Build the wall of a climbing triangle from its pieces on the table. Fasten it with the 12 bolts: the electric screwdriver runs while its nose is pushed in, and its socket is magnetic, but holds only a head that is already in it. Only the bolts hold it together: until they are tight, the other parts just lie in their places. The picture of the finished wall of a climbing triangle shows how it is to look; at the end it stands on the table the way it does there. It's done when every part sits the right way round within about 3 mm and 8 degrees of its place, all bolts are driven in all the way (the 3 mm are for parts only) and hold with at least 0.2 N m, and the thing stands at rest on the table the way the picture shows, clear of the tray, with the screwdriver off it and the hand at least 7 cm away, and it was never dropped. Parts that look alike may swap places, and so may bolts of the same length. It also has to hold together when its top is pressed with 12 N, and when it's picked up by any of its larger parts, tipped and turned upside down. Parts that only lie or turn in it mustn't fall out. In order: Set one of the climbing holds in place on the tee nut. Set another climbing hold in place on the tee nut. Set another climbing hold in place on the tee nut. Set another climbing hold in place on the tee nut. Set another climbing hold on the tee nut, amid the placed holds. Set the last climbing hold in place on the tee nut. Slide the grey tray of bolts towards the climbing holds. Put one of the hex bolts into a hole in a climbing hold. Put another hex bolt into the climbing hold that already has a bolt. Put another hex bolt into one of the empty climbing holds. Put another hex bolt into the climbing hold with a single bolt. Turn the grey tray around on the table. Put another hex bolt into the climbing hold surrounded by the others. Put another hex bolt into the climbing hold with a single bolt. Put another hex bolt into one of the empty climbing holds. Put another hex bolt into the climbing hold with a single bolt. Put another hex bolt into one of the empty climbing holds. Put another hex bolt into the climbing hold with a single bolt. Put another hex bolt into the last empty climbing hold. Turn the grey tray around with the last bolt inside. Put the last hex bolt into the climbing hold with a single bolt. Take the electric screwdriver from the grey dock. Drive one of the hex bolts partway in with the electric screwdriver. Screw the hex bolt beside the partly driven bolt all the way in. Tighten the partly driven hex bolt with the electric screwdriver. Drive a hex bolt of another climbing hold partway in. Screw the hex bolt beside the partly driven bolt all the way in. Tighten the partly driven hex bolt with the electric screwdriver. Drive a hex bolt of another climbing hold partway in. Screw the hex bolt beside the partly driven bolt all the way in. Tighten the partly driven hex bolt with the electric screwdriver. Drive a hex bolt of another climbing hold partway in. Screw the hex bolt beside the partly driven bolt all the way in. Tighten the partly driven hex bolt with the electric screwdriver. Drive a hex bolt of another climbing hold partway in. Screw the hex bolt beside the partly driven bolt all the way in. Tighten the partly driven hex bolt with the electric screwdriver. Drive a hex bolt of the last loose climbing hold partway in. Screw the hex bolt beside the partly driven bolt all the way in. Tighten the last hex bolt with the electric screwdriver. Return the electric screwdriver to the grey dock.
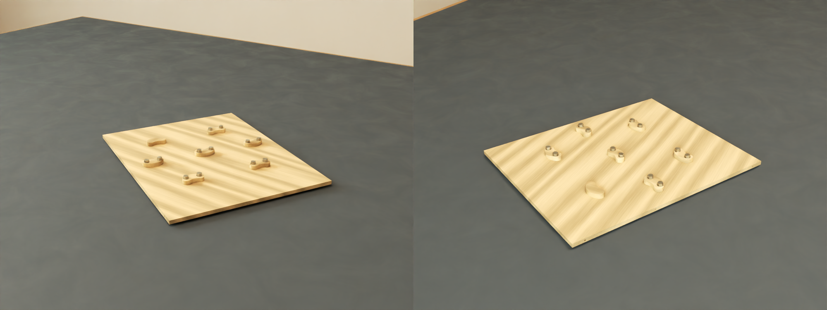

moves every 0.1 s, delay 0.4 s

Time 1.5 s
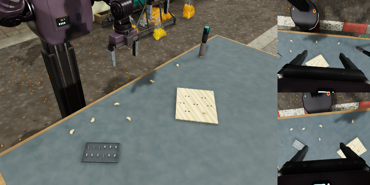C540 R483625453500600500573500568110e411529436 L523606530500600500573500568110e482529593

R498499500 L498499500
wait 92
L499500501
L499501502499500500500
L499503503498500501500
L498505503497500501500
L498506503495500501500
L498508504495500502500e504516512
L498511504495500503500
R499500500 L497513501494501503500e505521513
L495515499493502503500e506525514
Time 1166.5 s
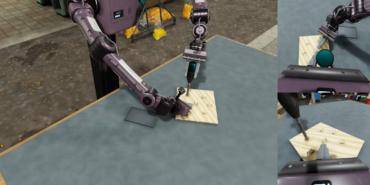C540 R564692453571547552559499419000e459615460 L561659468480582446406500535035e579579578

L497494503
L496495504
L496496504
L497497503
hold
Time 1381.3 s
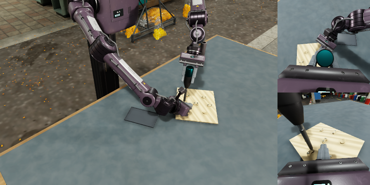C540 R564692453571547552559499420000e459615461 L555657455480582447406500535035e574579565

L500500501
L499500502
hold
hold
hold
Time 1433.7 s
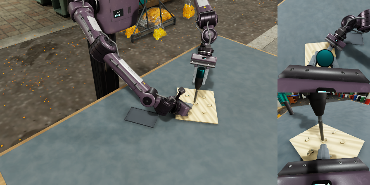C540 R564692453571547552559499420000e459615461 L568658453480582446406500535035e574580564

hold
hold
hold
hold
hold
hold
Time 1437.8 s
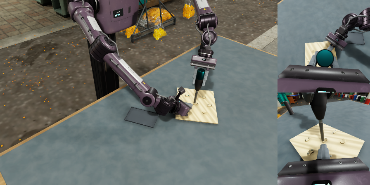C540 R564692453571547552559499419000e459615461 L568660454480582446406500535035e574581564

hold
hold
hold
hold
L500504501
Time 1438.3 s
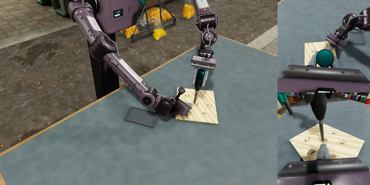C540 R564692453571547552559499419000e459615461 L568660453480582446406500535035e574581564

hold
hold
hold
L500505501
hold
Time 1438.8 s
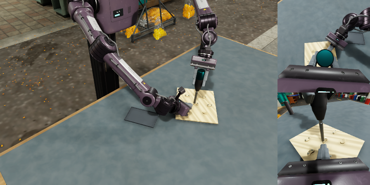C540 R564692453571547552559499419000e459615461 L568660453480582446406500535035e574581564

hold
hold
hold
hold
hold
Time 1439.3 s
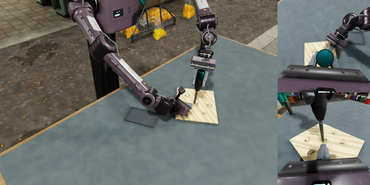C540 R564692453571547552559499419000e459615461 L568660453480582446406500535035e574582564

L500504500
L499504500
hold
hold
hold
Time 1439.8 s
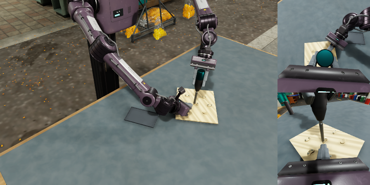C540 R564692453571547552559499419000e459615461 L568660453480582446406500535035e574582564

L500504501
hold
hold
hold
hold
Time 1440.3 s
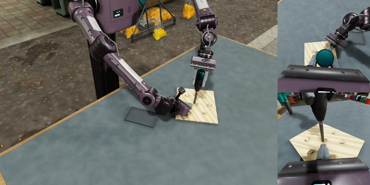C540 R564692453571547552559499419000e460615461 L568661453480582446406500535035e574582563

hold
hold
L499504501
hold
hold
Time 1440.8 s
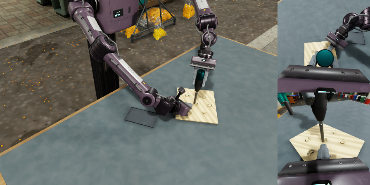C540 R564692453571547552559499419000e459615461 L568661453480582446406500535035e574582564

L500504501
hold
hold
hold
hold
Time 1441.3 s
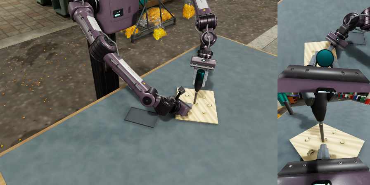C540 R564692453571547552559499419000e459615461 L568661454480582446406500534035e574582564

L500503501
L499500501
L499497501
hold
hold
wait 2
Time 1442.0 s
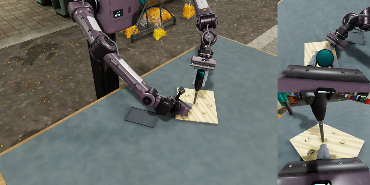C540 R564692453571547552559499419000e459615461 L568660454480582446406500535035e574582564

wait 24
L500498501
L500495501
L500492501
L499489501
L500490501
L505495500
L509498499
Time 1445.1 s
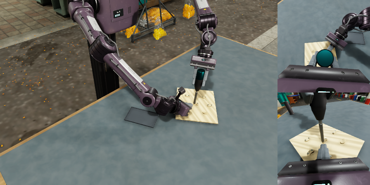C540 R564692453571547552559499420000e459615461 L568660454480582446406500535035e574581564

L509499499
L507500499
hold
L500501500
L499501500
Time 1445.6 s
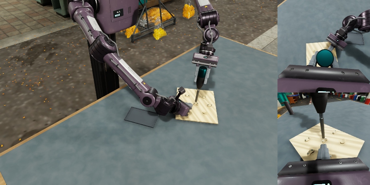C540 R564692453571547552559499420000e459615461 L570657453480582446406500535035e574580564

L499501501
L500501501
L500501501
L500501501
L500501501
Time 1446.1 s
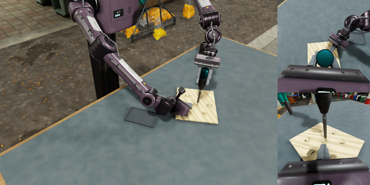C540 R564692453571547552559499420000e459615461 L572658453480582446406500535035e573580563

L500501501
L500501500
L501503501
L501505501
L500507501
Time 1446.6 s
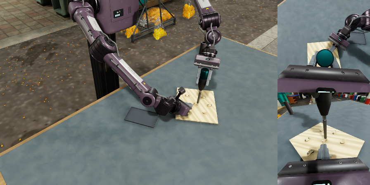C540 R564692453571547552559499420000e459615461 L572659453480582446406500535035e573581563

L500507501
hold
hold
hold
hold
